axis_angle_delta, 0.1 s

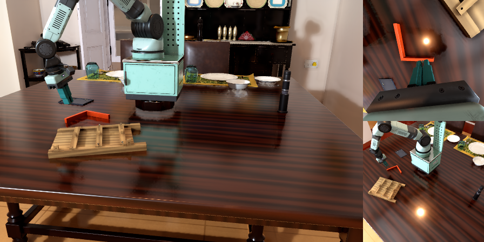R 306 -297 96, -21 17 -96, 95 -20 -24, 6. Camera 1436 313 429, -94 -12 -33, -13 99 1

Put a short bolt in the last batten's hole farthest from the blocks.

position: 4.9 2.5 -0.5; rotation: 0.63 -0.48 0.61 9.0; gripper: 0.0
